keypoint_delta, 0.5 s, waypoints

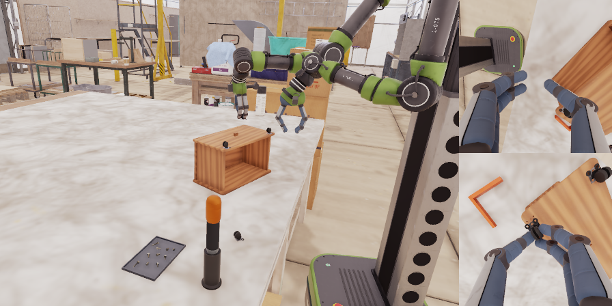R 61 340 1362, 12 99 -6, 28 -9 -96, 1, tips 0 -9 146, 12 13 147, -12 5 145. L 243 338 1177, 5 100 -7, -99 6 15, 26, tips 0 22 145, 12 -21 146, -12 -21 147. Base. Camera 565, 1 35 94, 100 -4 0

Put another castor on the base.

R501519497501499502498501511t500505498i500492497m500500500 L500500500496500501505500500t500500500i500501500m500500500 B500500500
